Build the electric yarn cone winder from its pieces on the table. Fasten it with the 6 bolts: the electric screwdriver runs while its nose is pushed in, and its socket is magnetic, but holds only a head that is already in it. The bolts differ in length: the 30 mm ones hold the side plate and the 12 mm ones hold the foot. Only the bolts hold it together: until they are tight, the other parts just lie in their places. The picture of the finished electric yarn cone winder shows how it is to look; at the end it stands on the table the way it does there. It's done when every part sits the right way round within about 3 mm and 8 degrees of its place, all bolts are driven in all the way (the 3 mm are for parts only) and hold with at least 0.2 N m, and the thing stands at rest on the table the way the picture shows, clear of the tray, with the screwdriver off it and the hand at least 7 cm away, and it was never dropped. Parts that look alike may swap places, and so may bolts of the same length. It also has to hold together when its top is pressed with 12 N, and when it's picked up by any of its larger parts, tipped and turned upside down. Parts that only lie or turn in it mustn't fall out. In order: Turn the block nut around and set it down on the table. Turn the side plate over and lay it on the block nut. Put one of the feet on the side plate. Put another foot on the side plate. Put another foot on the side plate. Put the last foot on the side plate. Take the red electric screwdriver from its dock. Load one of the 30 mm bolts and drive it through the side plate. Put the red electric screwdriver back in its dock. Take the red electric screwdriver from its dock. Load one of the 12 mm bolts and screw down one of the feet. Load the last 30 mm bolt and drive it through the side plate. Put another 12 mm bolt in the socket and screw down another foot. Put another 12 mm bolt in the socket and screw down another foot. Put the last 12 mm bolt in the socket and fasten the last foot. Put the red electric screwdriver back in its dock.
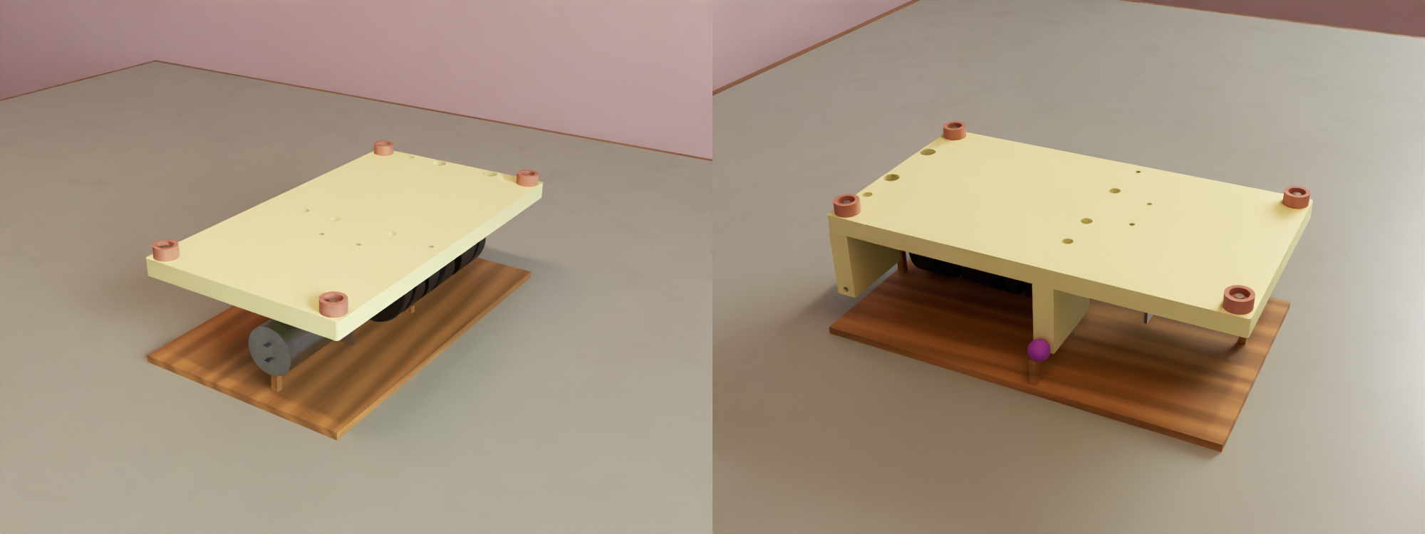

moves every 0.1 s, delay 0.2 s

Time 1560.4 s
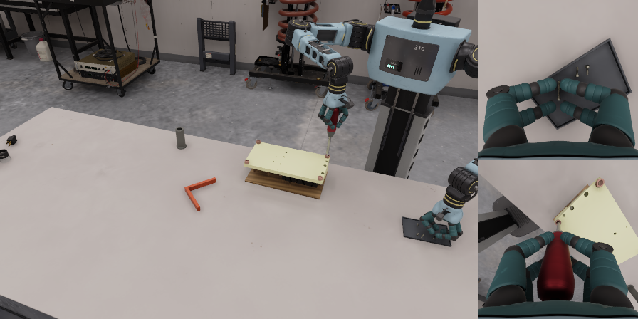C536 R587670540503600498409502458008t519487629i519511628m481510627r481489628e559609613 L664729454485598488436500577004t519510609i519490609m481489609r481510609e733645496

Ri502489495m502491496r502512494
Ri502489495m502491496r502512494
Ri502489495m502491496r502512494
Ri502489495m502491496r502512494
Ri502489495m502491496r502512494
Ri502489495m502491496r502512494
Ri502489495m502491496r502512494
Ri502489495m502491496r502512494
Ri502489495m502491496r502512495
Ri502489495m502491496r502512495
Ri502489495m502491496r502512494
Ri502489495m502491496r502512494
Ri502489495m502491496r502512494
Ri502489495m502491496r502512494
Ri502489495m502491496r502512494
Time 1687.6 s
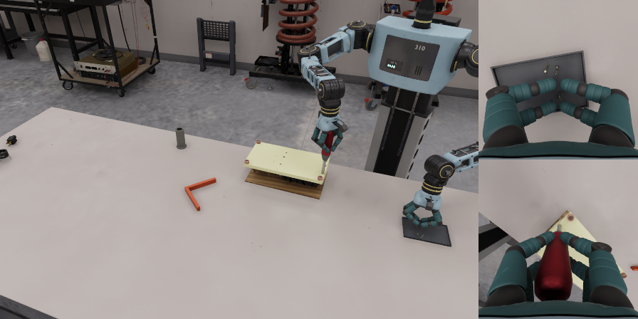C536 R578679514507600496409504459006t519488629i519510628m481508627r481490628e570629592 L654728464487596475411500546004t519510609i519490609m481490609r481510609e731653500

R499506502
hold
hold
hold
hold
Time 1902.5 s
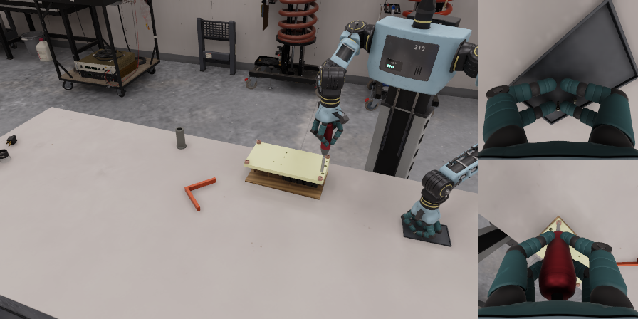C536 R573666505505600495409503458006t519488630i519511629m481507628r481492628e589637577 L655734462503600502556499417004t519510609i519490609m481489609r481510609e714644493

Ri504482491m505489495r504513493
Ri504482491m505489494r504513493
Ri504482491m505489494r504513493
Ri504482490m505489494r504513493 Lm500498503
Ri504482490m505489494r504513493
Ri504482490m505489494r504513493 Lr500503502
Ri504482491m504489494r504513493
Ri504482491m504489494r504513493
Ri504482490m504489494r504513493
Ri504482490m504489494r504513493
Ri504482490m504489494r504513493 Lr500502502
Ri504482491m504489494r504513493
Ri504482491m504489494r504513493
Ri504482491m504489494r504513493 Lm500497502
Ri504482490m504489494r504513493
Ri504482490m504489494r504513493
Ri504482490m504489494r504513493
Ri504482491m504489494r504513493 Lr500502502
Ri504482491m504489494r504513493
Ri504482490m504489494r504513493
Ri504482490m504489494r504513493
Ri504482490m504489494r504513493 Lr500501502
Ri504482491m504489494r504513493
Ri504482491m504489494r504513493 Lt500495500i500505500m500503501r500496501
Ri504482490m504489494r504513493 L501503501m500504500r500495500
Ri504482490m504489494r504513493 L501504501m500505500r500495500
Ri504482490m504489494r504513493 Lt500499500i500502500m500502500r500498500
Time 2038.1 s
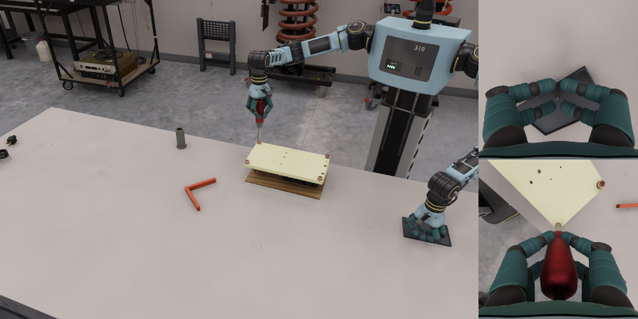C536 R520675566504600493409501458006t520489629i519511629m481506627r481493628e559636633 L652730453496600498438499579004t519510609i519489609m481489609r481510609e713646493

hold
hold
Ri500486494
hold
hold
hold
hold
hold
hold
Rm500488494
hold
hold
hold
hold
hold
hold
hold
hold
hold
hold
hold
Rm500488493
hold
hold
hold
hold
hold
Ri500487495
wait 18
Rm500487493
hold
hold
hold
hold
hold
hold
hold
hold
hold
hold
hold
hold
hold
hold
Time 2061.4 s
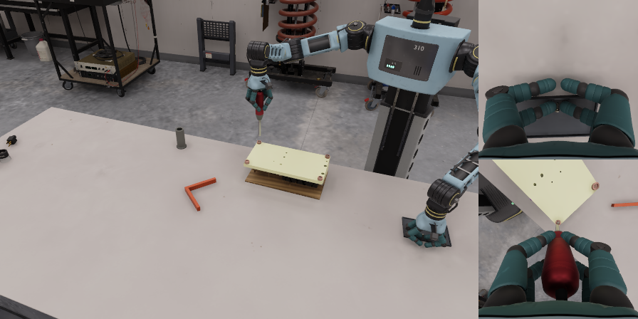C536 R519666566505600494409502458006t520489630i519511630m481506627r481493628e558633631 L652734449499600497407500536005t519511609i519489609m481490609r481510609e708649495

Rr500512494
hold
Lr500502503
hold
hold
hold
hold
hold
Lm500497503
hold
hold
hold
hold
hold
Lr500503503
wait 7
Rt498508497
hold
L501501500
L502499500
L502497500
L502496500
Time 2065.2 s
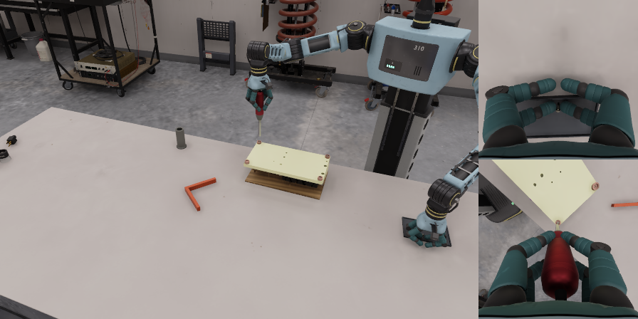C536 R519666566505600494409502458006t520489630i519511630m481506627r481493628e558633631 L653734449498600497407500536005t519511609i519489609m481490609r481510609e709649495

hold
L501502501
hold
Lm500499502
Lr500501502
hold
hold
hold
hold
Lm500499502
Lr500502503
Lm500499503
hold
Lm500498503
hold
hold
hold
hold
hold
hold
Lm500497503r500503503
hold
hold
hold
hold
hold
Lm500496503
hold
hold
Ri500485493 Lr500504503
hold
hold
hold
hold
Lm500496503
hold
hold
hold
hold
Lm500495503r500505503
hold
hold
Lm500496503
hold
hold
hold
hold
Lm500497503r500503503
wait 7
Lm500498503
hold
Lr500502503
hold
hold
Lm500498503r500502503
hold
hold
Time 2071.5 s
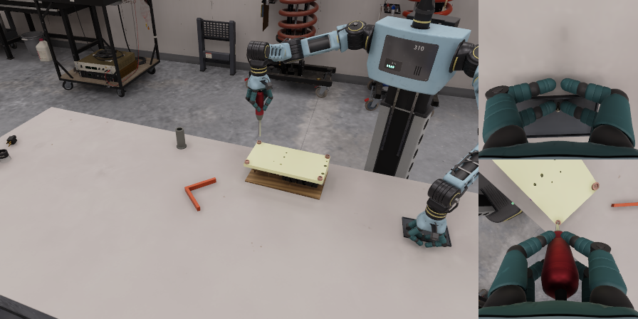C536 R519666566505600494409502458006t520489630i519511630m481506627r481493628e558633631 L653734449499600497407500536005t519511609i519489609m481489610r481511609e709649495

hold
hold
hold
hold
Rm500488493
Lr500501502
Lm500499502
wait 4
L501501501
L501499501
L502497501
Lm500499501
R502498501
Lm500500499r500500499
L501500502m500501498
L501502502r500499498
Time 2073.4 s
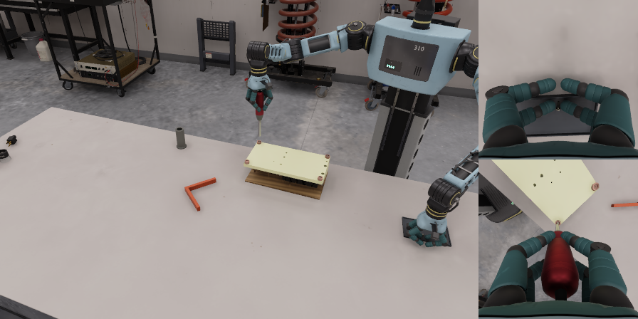C536 R519666566505600494409502458006t520489630i519511630m481506627r481493628e558633631 L653734449498600497407500536005t519511609i519489609m481489611r481511611e710649495

L501504501
L501505501
hold
hold
hold
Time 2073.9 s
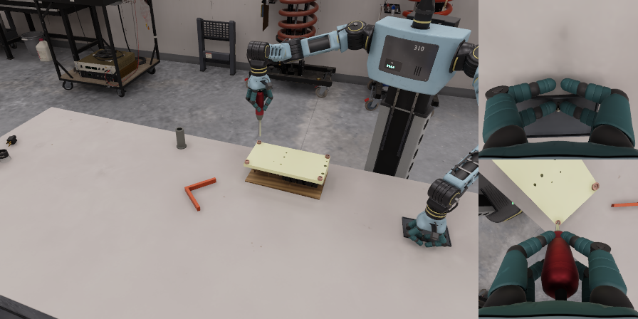C536 R520666566505600494409502458006t520489630i519511630m481506627r481493628e558633631 L653734450498600497407500536005t519511609i519489609m481490608r481510608e709649495

hold
Lm500499502r500501502
hold
hold
hold
Lm500499503
Lr500502503
hold
Lm500498503
hold
hold
hold
Lm500497503r500502503
hold
hold
Lm500497503
Lr500503503
hold
hold
Lm500496503
hold
Lr500504503
hold
hold
hold
hold
hold
hold
Lr500505504
hold
Lm500495504
hold
hold
Lr500505504
hold
hold
hold
Lr500506504
hold
hold
hold
hold
Rr500513493
Lr500505504
Ri500486493
hold
Lr500504504
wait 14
Lr500504504
hold
hold
hold
hold
hold
hold
hold
hold
hold
Lr500503504
Lm500496504
Lr500503503
Lm500497503
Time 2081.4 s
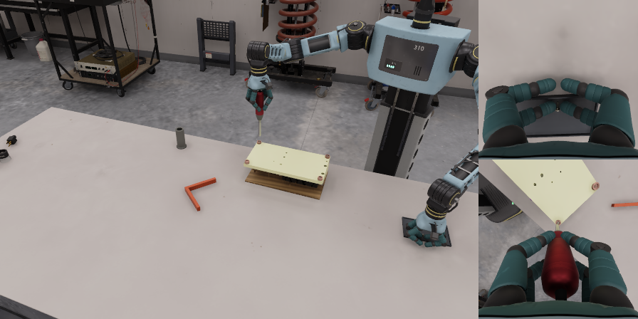C536 R519666566505600494409502458006t520489630i519511630m481506627r481493628e558633631 L653734450498600497407500536005t519511609i519489609m481489609r481510609e709649495

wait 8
Rt499509496
hold
hold
hold
hold
Lm500498502r500504502
hold
hold
hold
Lr500503503
hold
hold
Lm500497503
hold
Lr500502503
hold
hold
hold
hold
Lr500502503
hold
hold
hold
hold
Lm500498503
hold
hold
hold
Lr500502503
hold
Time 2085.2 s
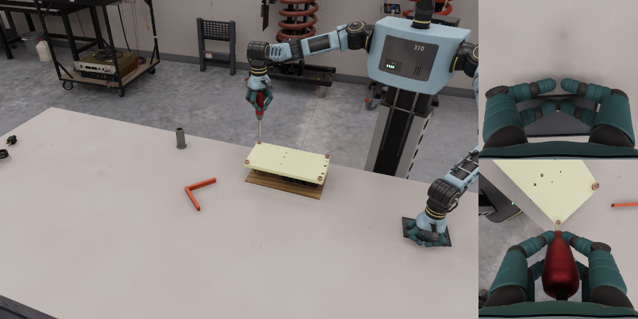C536 R519666566505600494409502458006t520489630i519511630m481506627r481493628e558633631 L653734450498600497407500536005t519511609i519489609m481490609r481510609e709649495

hold
Rt498508497
hold
hold
hold
hold
hold
hold
hold
hold
Lr500502502
Lm500498502
hold
hold
hold
hold
hold
hold
hold
hold
Lm500499502
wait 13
Lt500497500i500502501m500501502r500499502
Lt500495499i500505500m500505500r500495500
L502504501t500495500
L502505501t500496500i500505500m500505500r500495500
Lt500499499i500502498m500501499r500499499
Lt500498498i500504497m500503499r500497499
hold
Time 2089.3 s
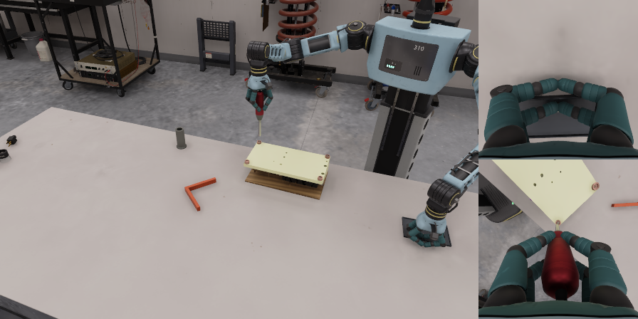C536 R519666566505600494409502458006t520489630i519511630m481506627r481493628e558633631 L653735450498600497407500536000t519506610i519493610m481495608r481505608e709649495

Lm500502499r500498499
hold
hold
L502502501
L502501501m500502500r500498500
hold
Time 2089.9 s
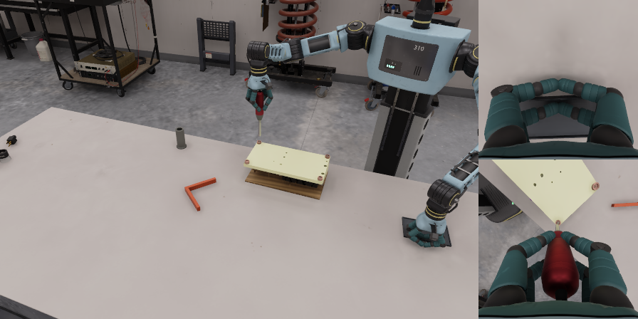C536 R519666566505600494409502458006t520489630i519511630m481506627r481493628e558633631 L653735450498600497407500536000t519506609i519494609m481495607r481506607e709649495

L502500501
hold
L501500501
hold
L502499500
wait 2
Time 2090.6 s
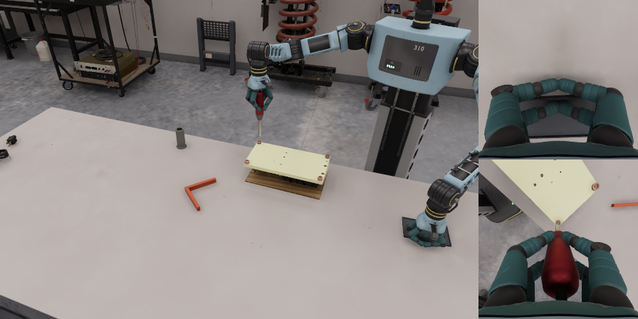C536 R520666566505600494409502458006t520489630i519511630m481506627r481493628e558633631 L653735450498600497407500536000t519506609i519494609m481495607r481506607e709649495

L501499501t500497498i500504497m500502498r500497498
Li500505497m500503498r500496498
L501499501
L501498501t500497498
hold
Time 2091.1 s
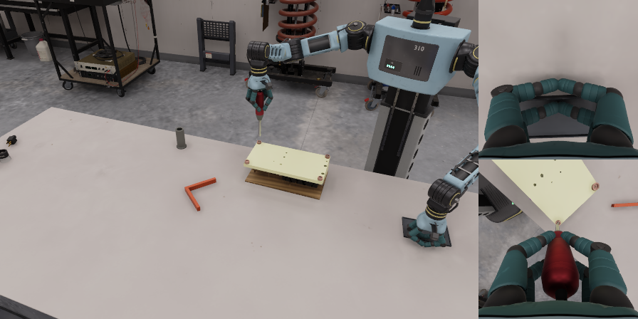C536 R520666566505600494409502458006t520489630i519511630m481506627r481493628e558633631 L653735450498600497407500536000t519506609i519494609m481495608r481505608e710649495

L501498501
Rr500512494 L501498501i500505496
L501497501
L501496501
L501496501
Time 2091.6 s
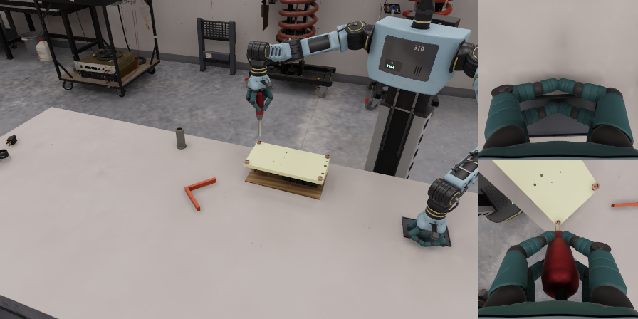C536 R520666566505600494409502458006t520489630i519511630m481506627r481493628e558633631 L653734450498600497407500536000t519506609i519494609m481495608r481505608e710649495

hold
hold
hold
hold
hold
hold
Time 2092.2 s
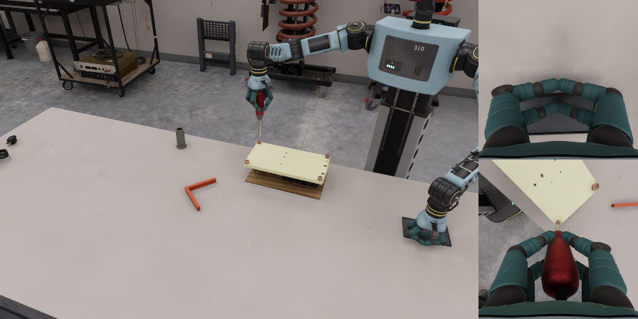C536 R520666566505600494409502458006t520489630i519511630m481506627r481493628e558633631 L653733450498600497407500536000t519506609i519494608m481495608r481505608e710649495

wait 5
R504498500499500500500 L501498501t500496497i500506495m500505496r500496496
R514498498497499498500 L501492501500501500500t500495495i500508493m500507494r500493494
R527499495494498495500 L501486502500505500500t500494496i500509493m500508494
R543499490490497492500 L501485506500515500500
R555499487487496489500 L503488509501526500500e508492496
R562499485485495487500 L504493511501534500500t500495496
R565500485484495486500 L505497512501538500500
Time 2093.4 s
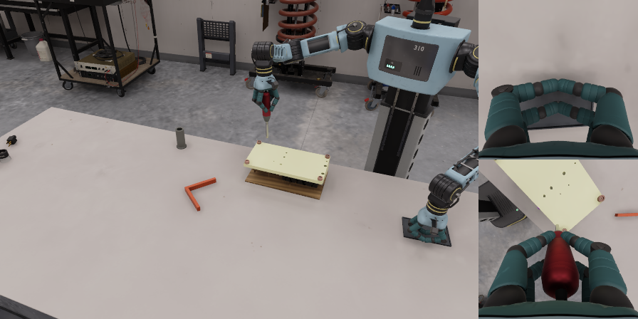C536 R530666563512598485411504455006t520489630i519511630m481506627r481493628e559636636 L653729451498600497412500548000t519505608i519494608m481495608r481505608e713647494

R566501485483495486500 L505499513501539501500i500508494m500507494
R566502485482495486500 L504500513501539501500t500497498i500505497m500504497r500496497
R566504484482495486500 L504500512501539501500t500499500i500503499m500501499r500499499
R566508485482495485500 L504500512500540501500t500499499i500503498
R565514485482496485500 L504499512500540501500
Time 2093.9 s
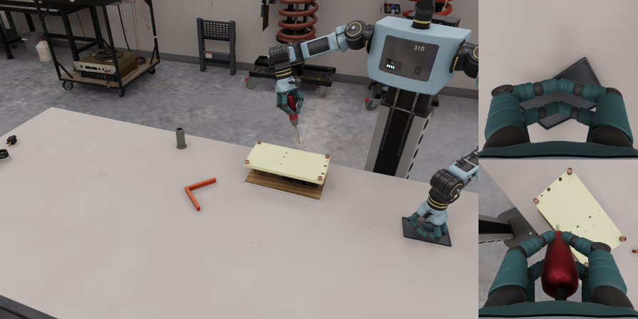C536 R556667556530589465415508448006t520489630i519511630m481506627r481493628e562642645 L654729456497600499448499586000t519505608i519494609m481496608r481505608e717646493

R564521487481496485500t499510495i500484492m500490495r500511494e516518522 L504499512500540501500e506496499
R561527487481496486500 L504500512500539501500t500497499m500502499r500498499
R558533488481496487500 L504500512500539501500
R555538487481496487500r500511495 L504500512500539502500
R552542487481497487500 L504500513500540502500
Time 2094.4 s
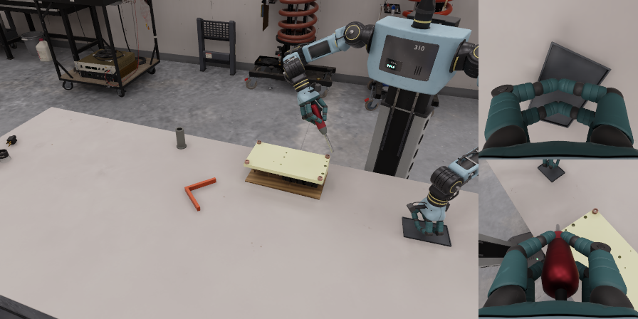C536 R581676550547571448420510441005t520489629i519511629m481506627r481493628e568650653 L655729461495600501501499600000t519506609i519494609m481496608r481505608e721644493

R550545487481497488500 L504499513500540502500i500504498
R550546488481498488500 L504499512500539502500
R550547489481498489500 L504499512500539502500
R551547489481498489500 L504499512499539502500e505495499
R551547489481498489500 L504500513499540502500t500497498r500498499
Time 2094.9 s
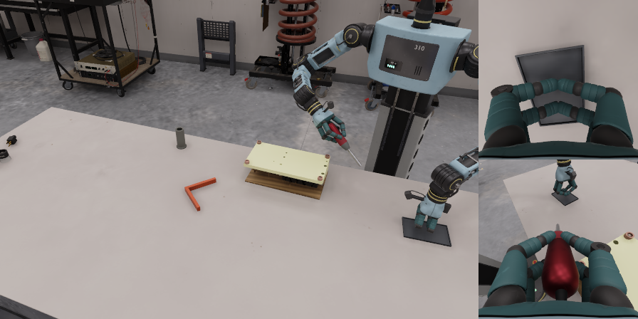C536 R601693544560546435425507435005t520489629i519511629m481506627r481493628e581664655 L657729465494600504553500585000t519505609i519493609m481496608r481505608e724644493

R550547488482499490500 L504500513499540503500
R548544486483500491500 L504500512499539503500
R546539483486500492500 L504499512499539503500i500505497
R541531480490500494500 L503499513499539503500
R535524478494500497500 L503499514499540503500
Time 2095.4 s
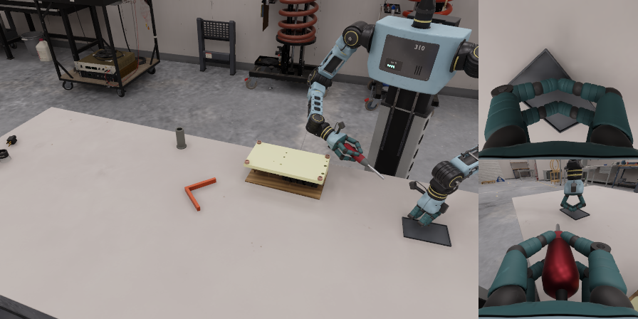C536 R620711539567520428427501432005t520489629i519511629m481506627r481493628e600678650 L658729470493600506589504545000t519505609i519493609m481496608r481504608e727642493

R526516481 L503499513499540503500
R518510485499500500500 L503499513498539503500
R511505492 L503499513498539504500
L503499513498539504500e504495499
R502500500 L503499513498539504500
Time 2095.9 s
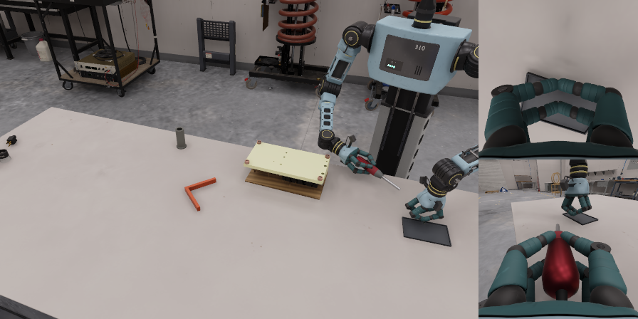C536 R630718531567515427427500432005t520489629i519511629m481506627r481493628e608682641 L660729475492599508599509491000t519505609i519494609m481496608r481504608e730642493

L503499513498539504500
L503499513498539504500
L503500513498540504500
L504500513498539504500
L504500513497539505500
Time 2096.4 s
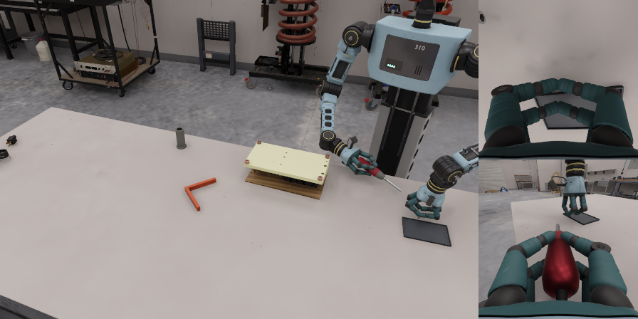C536 R631718531567515428427500432005t520489629i519511629m481506627r481493628e608682641 L661729479491599509580513441000t519505609i519494609m481496608r481504608e732640493

L504500514497539505500
L504500514497539505500
L503500514497539505500
L503500513497539506500
L503500512497539506500
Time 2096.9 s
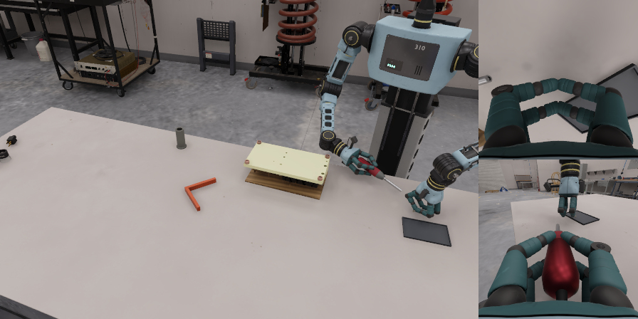C536 R631718531567515428427500432005t520489629i519511629m481506627r481493628e608682641 L662729484490599511537514408000t519505609i519494609m481496608r481504608e734639494

L503499512497539506500e503496499
L503499513497539506500
L503499513496539506500
L504499513496539506500
L504499513496539506500
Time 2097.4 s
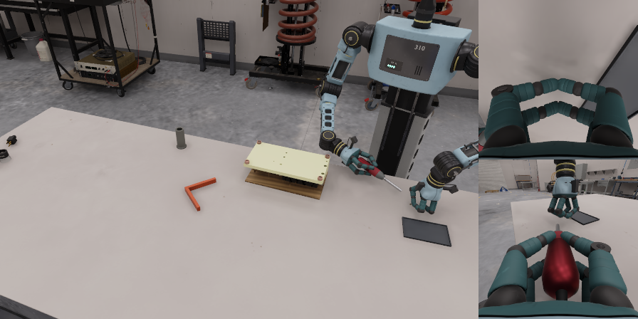C536 R631718531567515428427500432005t520489629i519511629m481506627r481493628e608682641 L663729489488598513483510402000t519505609i519494609m481496608r481504608e736638494

L503499513496539506500
L502500513496538506500
L502500511497532505500
L502499509498524504500
L502499505499514503500
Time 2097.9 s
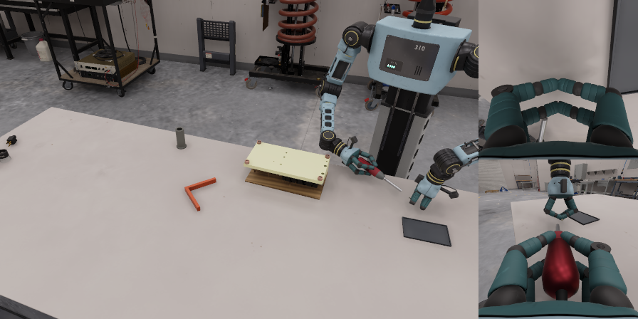C536 R631718531567515428427500432005t520489629i519511629m481506627r481493628e608682641 L664729493487598514436502423000t519505609i519494609m481496608r481504608e737638494

L501499503
hold
L500499502500501500500
hold
hold
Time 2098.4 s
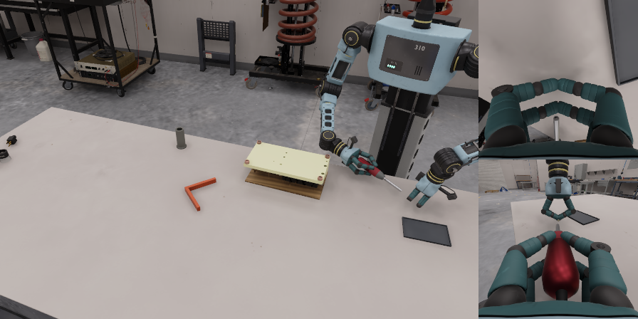C536 R631718531567515427427500432005t520489629i519511629m481506627r481493628e608682641 L664729495486598515426500432000t519505609i519494609m481496608r481504608e738638495

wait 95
R501499500497500502500
R501498499494499505500 L499499502
R503498498489497510500
R504497496484496516500
R506498494481495519500
R508498492480495519500
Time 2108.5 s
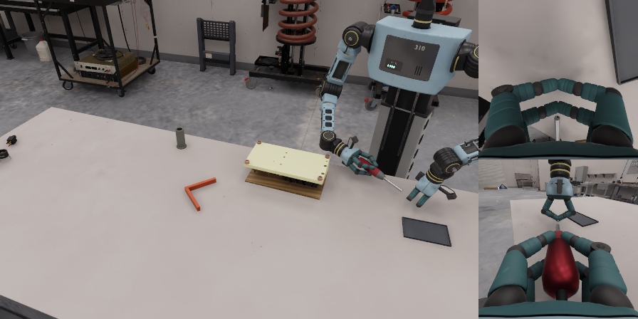C536 R631718530567514428428490431005t520489629i519511629m481506627r481493628e609683640 L664729495486598515426500432000t519505609i519494609m481496608r481504608e738638494

R508499492484496515500
R507499493490498509500
R505500496
R503499498498500502500
hold
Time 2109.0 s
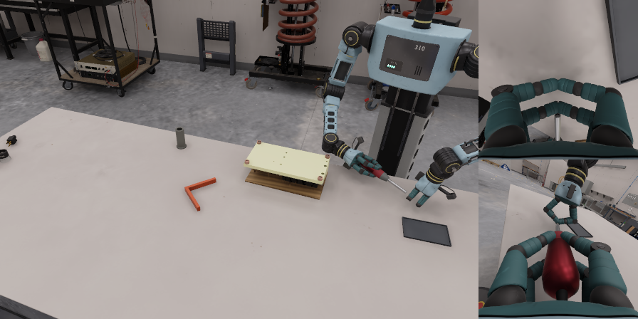C536 R634718527568513428437461433005t520489629i519511629m481506627r481493628e611684637 L664729495486598515426500432000t519505609i519494609m481496608r481504608e738638495

hold
hold
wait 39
L499499503
L498499504
L497498505
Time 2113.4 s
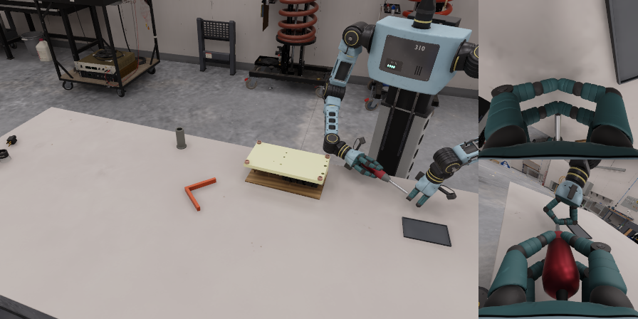C536 R634718527568513428437460433005t520489629i519511629m481506627r481493628e611684637 L664729495486598515426500432000t519505609i519494609m481496608r481504608e738638495

hold
L498498503497499503500
L499499502494498506500
L500500502493498507500
L500500502494498507500
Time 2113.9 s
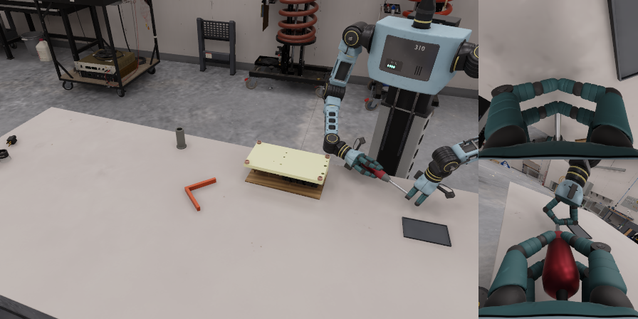C536 R634718526568513428437460433005t520489629i519511629m481506627r481493628e611684637 L663729496484598512427497432000t519505609i519494609m481496608r481504608e738638495

hold
L500499501499500501500
L499498501503501497500
L499498501506502494500m500502498
L499498501508503491500
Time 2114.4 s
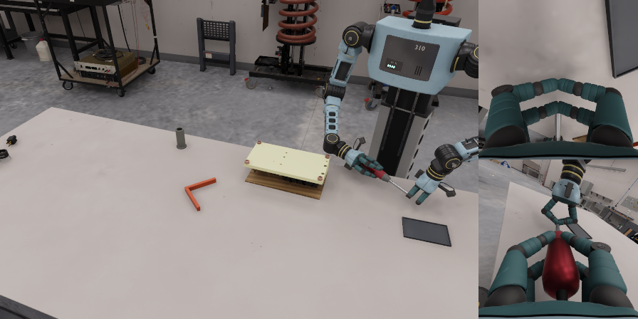C536 R635718527568513428437460433005t520489629i519511629m481506627r481493628e611684637 L663729496479598508428491431000t519505609i519494609m481496608r481504608e741637495

L500498501509503490500m500503498r500497498e481501493
L500498502508503490500
L500499502507502491500
L500499503505502494500
L500500502
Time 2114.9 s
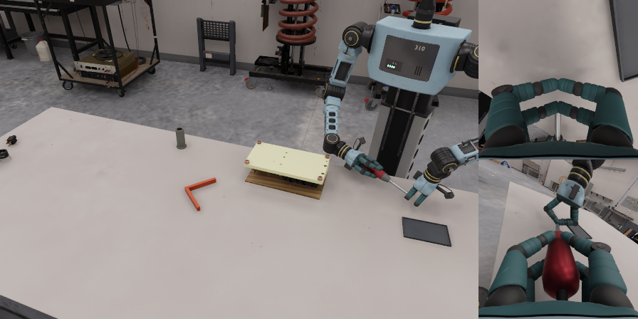C536 R634718526568513428437460433005t520489629i519511629m481506627r481493628e611684637 L663729496492598520426507434000t519505609i519494609m481496608r481504608e734638493

L500500501499500501500
L500500500496499504500
L500500501494498507500
L500499501492497509500
L499498502491497510500
